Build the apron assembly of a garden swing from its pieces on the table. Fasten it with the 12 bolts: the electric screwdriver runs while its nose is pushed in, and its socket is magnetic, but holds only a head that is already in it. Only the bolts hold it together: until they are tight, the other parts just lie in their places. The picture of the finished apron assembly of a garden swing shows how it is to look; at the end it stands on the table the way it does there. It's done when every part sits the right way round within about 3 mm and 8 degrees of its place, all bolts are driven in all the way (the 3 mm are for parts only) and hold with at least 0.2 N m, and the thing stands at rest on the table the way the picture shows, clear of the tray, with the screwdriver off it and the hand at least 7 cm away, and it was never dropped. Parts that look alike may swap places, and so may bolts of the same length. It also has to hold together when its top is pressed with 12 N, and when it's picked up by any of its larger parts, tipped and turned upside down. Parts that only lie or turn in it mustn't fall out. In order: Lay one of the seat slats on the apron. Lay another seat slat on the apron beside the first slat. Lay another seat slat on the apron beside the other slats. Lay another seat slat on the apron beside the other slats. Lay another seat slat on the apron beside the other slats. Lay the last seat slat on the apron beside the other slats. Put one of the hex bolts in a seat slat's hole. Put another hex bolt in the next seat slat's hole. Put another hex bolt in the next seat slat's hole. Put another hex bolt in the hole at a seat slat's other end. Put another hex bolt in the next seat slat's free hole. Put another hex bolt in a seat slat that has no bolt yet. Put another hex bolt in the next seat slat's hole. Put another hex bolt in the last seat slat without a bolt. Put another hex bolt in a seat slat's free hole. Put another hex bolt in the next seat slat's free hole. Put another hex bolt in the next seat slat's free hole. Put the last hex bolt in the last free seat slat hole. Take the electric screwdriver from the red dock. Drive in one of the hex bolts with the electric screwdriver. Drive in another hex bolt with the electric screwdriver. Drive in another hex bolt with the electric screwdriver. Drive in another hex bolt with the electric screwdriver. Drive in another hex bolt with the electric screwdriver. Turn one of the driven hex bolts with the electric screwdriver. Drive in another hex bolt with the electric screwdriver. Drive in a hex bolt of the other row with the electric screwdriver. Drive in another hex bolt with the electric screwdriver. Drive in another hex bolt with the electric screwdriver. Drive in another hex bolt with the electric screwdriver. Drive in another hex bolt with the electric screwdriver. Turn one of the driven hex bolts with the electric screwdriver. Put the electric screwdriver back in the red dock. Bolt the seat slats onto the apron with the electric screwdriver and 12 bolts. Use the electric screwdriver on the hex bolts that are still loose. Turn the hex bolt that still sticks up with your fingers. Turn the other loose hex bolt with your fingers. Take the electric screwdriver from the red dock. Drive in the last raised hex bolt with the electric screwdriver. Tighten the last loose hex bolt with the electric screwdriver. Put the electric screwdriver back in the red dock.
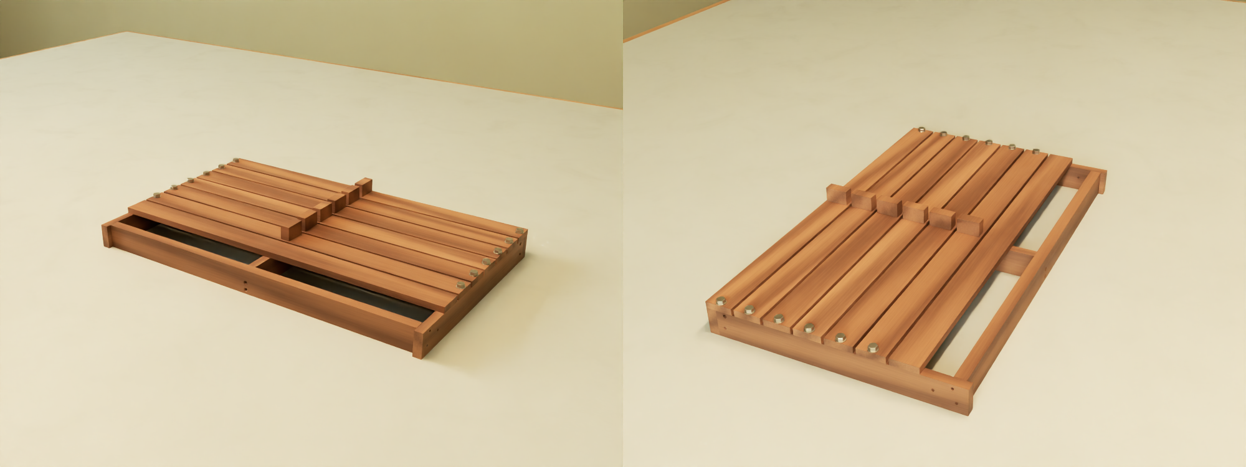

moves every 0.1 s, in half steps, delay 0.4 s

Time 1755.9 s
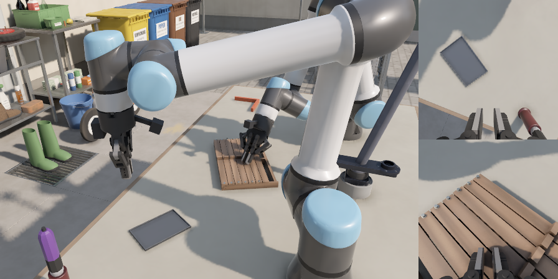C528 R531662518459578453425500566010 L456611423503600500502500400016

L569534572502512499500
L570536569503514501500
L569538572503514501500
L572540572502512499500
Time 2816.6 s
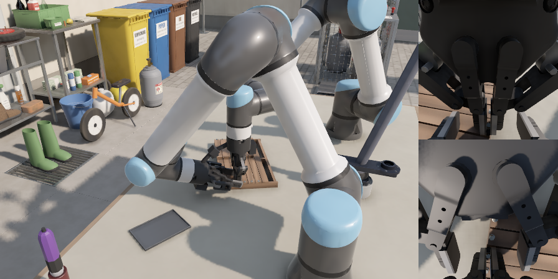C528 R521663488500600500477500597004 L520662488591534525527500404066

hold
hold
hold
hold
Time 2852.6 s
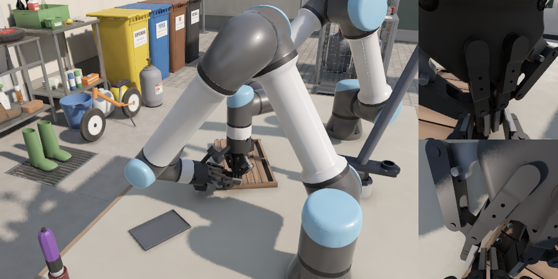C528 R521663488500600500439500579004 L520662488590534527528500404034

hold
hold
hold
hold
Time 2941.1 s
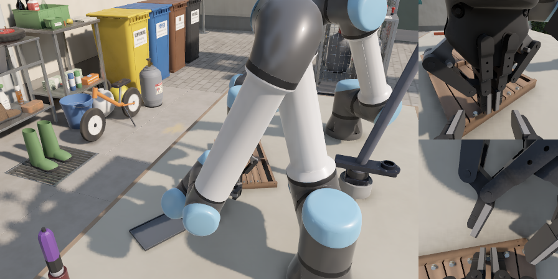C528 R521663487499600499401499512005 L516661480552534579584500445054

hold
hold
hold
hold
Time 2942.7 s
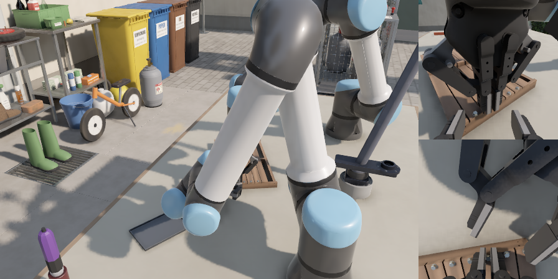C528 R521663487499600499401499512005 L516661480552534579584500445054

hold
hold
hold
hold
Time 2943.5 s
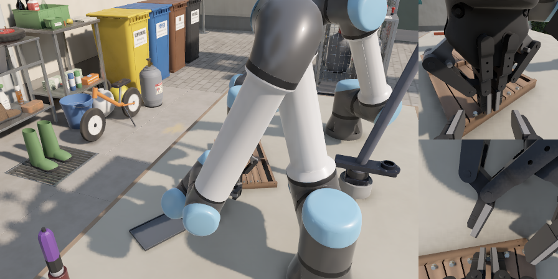C528 R521663487499600499401499512005 L516661480552534579584500445054

hold
hold
hold
hold
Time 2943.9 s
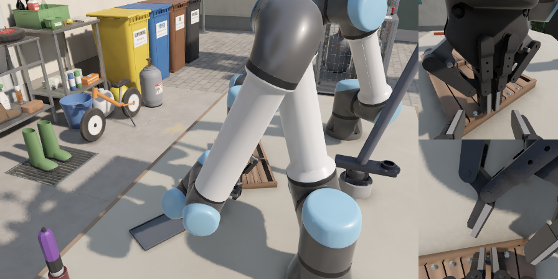C528 R521663487499600499401499512005 L516661480552534579584500445054

hold
hold
hold
hold
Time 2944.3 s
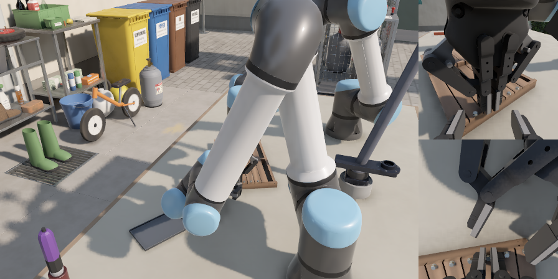C528 R521663487499600499401499511005 L516661480552534579584500445054

hold
hold
hold
hold
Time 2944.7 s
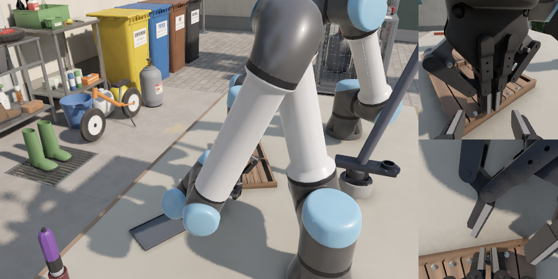C528 R521663487499600499401499511005 L516661480552534579584500445054

hold
R501532506
R501522506
R501512506
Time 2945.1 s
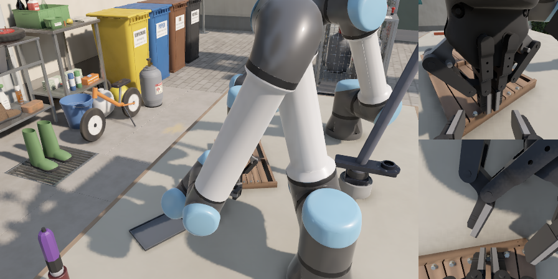C528 R521663488499600499401499511005 L516661480552534579584500445054

R501508506
R501504506
hold
hold
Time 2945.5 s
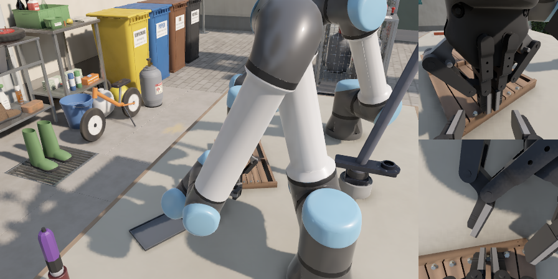C528 R521663488499600499401499511005 L516661480552534579584500445054

R502502504
hold
hold
hold
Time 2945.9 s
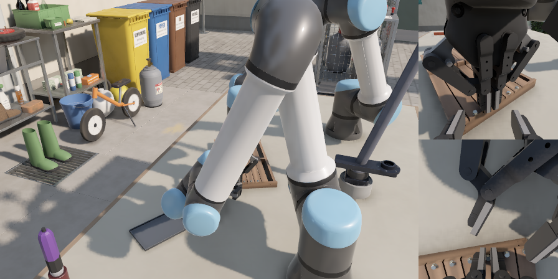C528 R521663488499600500401499511005 L516661480552534579584500445054

hold
hold
hold
hold
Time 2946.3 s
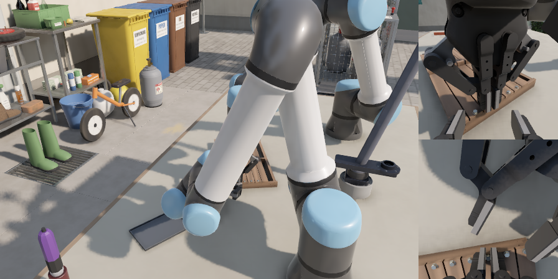C528 R521663488499600500401499511005 L516661480552534579584500445054

hold
hold
hold
hold
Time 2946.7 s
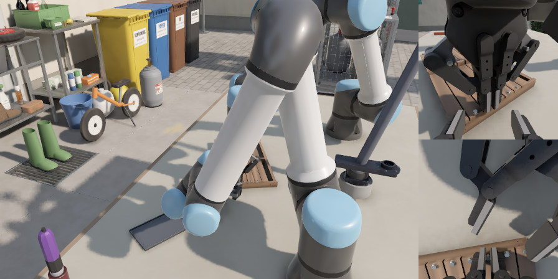C528 R521663488499600500401499511005 L516661480552534579584500445054

hold
hold
hold
hold
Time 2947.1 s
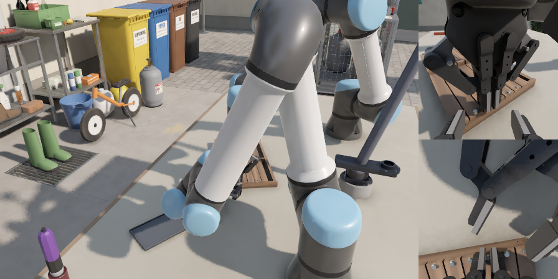C528 R521663488500600500401500511005 L516661480552534579584500445054

hold
hold
R500500500
hold
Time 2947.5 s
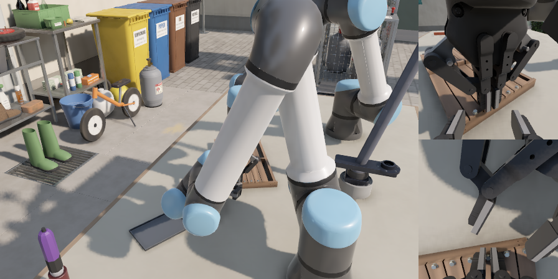C528 R521663488500600500401500511005 L516661480552534579584500445054

R500500500500500500514
R500500500500500500504
R500498500
R500496500
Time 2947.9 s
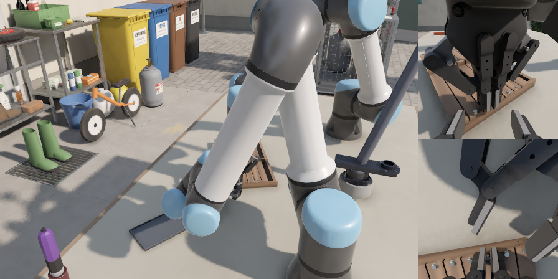C528 R521663488500600500401500511005 L516661480552534579584500445054

R500492500
hold
hold
hold
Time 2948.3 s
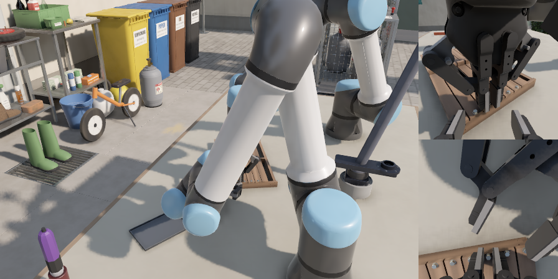C528 R521662488500600500401500512010 L516661480552534579584500445054

hold
hold
hold
hold
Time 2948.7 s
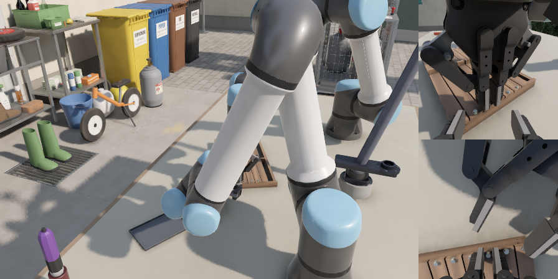C528 R521662488500600500401500511010 L516661480552534579584500445054

hold
hold
hold
hold
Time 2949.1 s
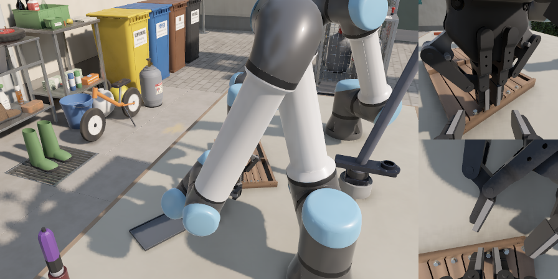C528 R521662488500600500401500511010 L516661480552534579584500445054

hold
hold
hold
hold
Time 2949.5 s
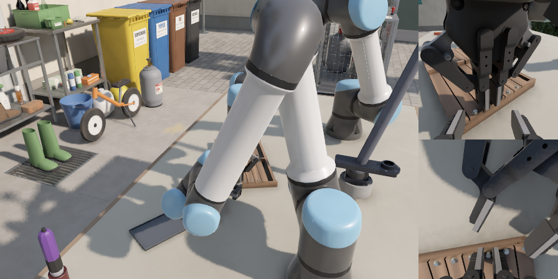C528 R521662488500600500401500511010 L516661480552534579584500445054

R500500500500510500500 L498500501500506500500
R500500500500524500500 L496500502500516500500
R500500500500530500500 L494500506500522500500
R500500500500532500500 L494500506500524500500
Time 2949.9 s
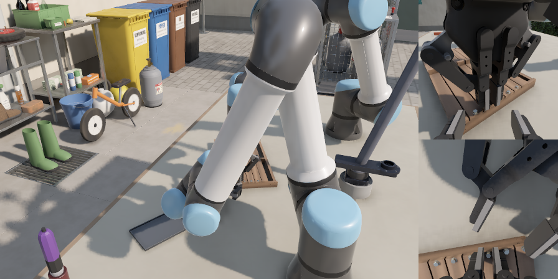C528 R521662488500600500401500511010 L516661480552534579584500445054

R500500500500534500500 L494500506500524500500
R500500500500534500500 L494500506500522500500
R500500500500532500500 L494500506502522499500
R500500500500532500500 L494500506502524499500
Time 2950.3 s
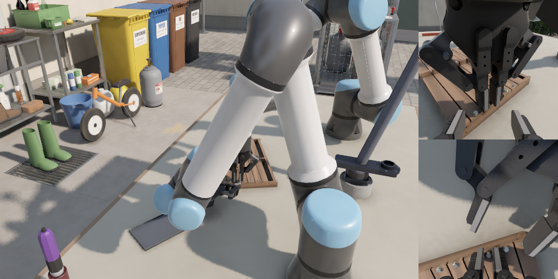C528 R521662488500600500405499531010 L515661481562534570575500434054

R500500500499532498500 L497500506500524500500
R500500500499532498500 L497500506500522500500
R498500501500532500500 L495500507500522500500
R500500500500532500500 L497500506500522500500
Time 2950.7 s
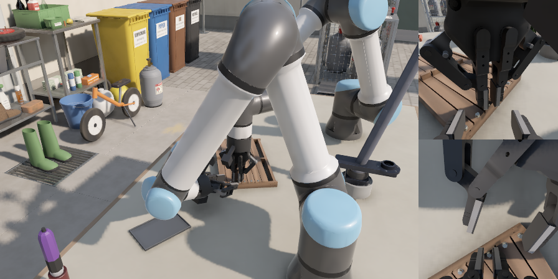C528 R521662488499600501416499554010 L513661482574533559562500422054

R500500500500532500500 L497500506500524500500
R500500500500532500500 L497500506499524498500
R500500500500532500500 L498500508499522498500
R500500500500534500500 L498500508500522500500
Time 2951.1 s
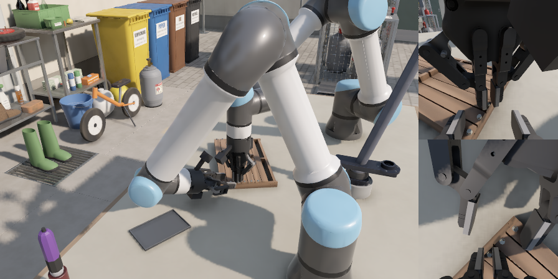C528 R521662488500600500432500573010 L513661484582534546548500413054

R500500500500532500500 L498500508502524499500
R500500500500532500500 L498500508502524499500
R500500500500532500500 L499502507500522500500
R500500500500532500500 L499500507500522500500
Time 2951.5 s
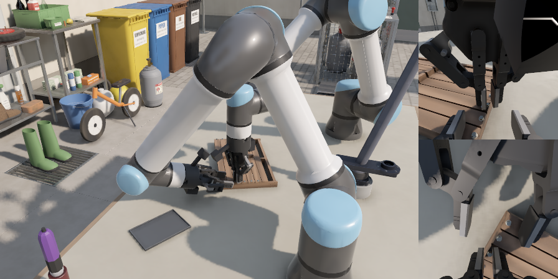C528 R521662488500600501452500588010 L512661485589534531533500405054

R500500500500532500500 L499500507500522500500
R500500500500532500500 L499500507499524498500
R500500500500532500500 L499500507499524498500
R500500500500532500500 L500500509500522500500
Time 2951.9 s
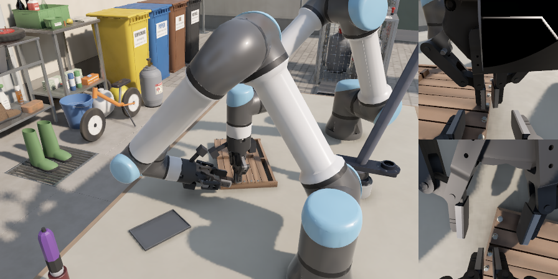C528 R521662488500600501475499597010 L512661487593534515516500401054

R500500500500532500500 L500500509500522500500
R500500500500532500500 L502502508500522500500
R500500500500524500500 L501500506500516500500
hold
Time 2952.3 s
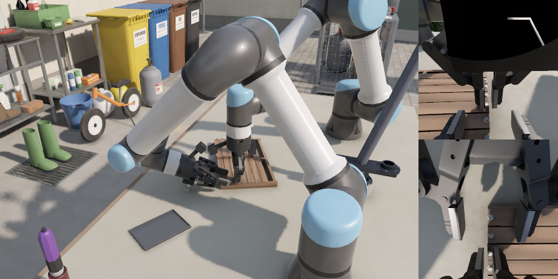C528 R521662488500600501500499600010 L511661489594534499499500400054

hold
hold
hold
hold
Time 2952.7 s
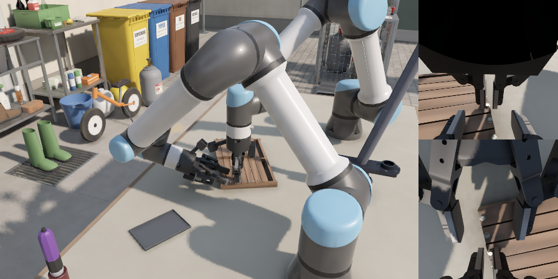C528 R521662488500600501516499599010 L512661490593534488487500401054

hold
hold
hold
hold
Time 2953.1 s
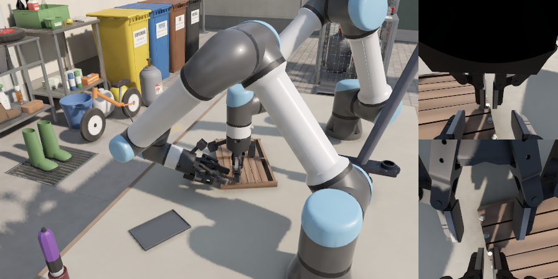C528 R521662488500600501516499599010 L512661490593534488488500401054

hold
hold
hold
hold
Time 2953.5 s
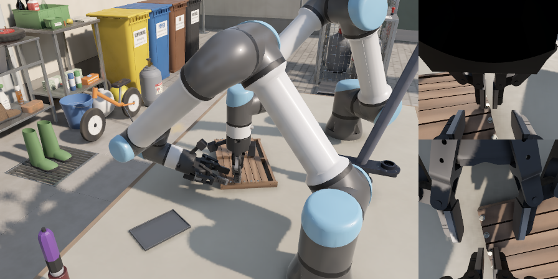C528 R521662488500600501516499599010 L512661490593534488488500401054

hold
hold
hold
hold
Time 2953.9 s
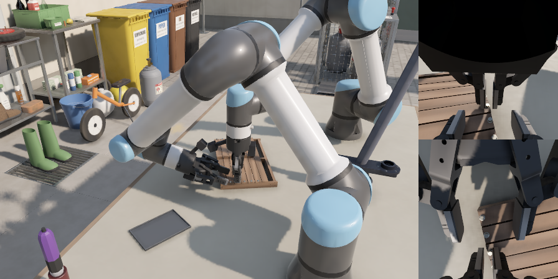C528 R521662488500600501516499599010 L512661490593534488488500401054

hold
hold
hold
hold
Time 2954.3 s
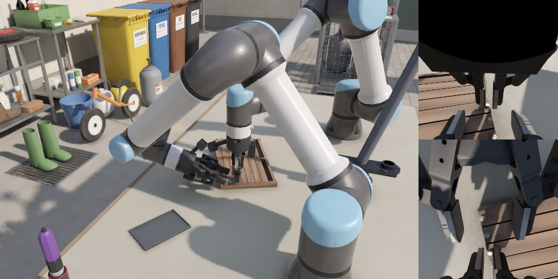C528 R521662488500600501516499599010 L512661490593534488488500401054

hold
hold
hold
hold
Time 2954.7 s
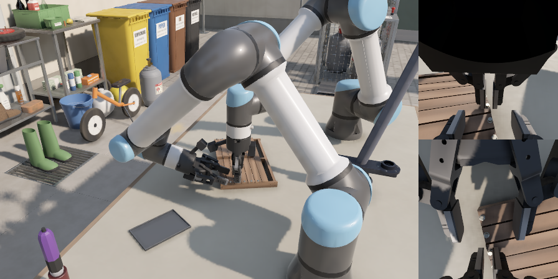C528 R521662488500600501516499599010 L512661490593534488488500401054

hold
hold
hold
hold
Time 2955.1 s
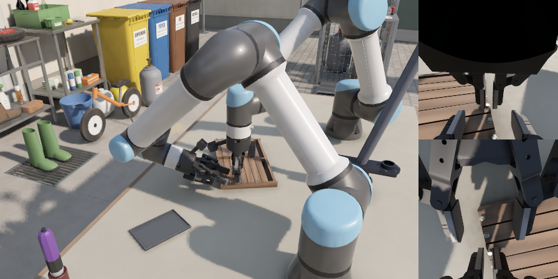C528 R521662488500600501516499599010 L512661490593534488488500401054

hold
hold
hold
hold
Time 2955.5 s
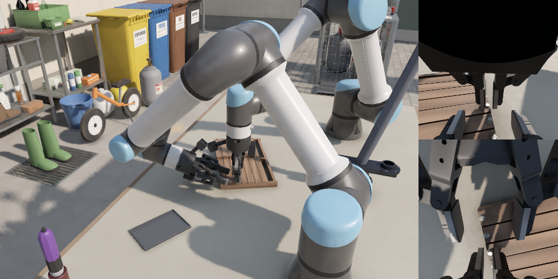C528 R521662488500600501516499599010 L512661490593534488488500401054

hold
hold
hold
hold
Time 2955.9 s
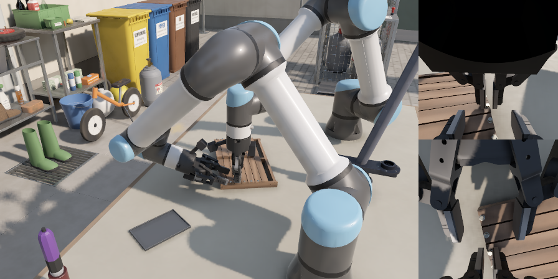C528 R521662488500600501516499599010 L512661490593534488488500401054

hold
hold
hold
hold
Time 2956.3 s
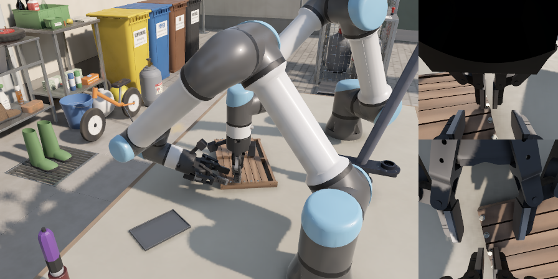C528 R521662488500600501516499599010 L512661490593534488488500401054

hold
hold
hold
hold
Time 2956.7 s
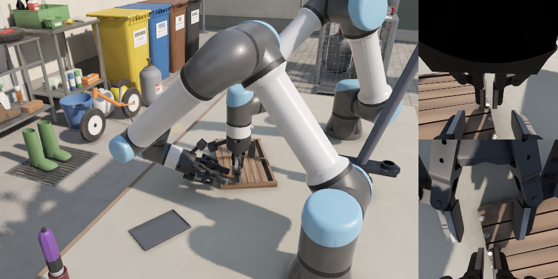C528 R521662488500600501516499599010 L512661490593534488488500401054

hold
hold
hold
hold
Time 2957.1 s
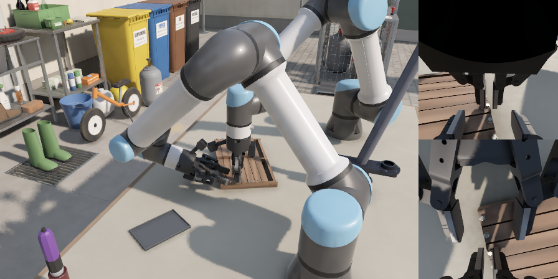C528 R521662488500600501516499599010 L512661490593534488488500401054

hold
hold
hold
hold
